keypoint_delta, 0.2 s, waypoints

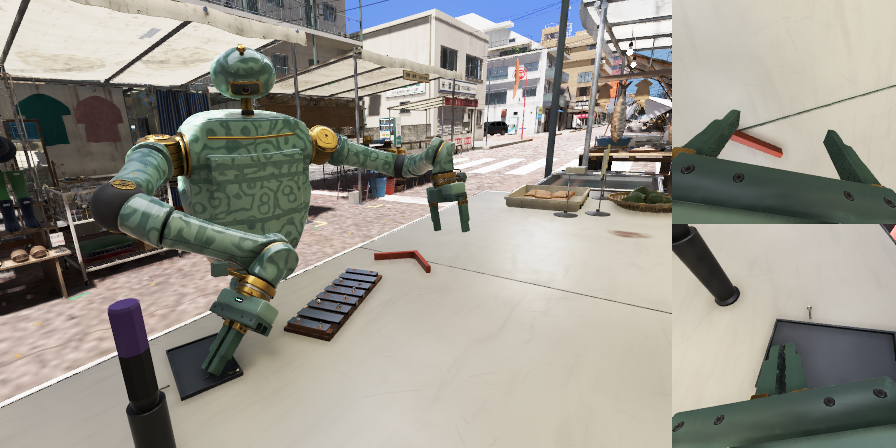R -219 354 488, -43 64 -64, -83 -1 56, 6. L 309 271 941, 12 98 -17, 39 -20 -90, 105. Base. Camera 374, -1 25 97, 100 5 0

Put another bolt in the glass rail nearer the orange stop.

R502486503498503505508503498 L500500500 B500500500
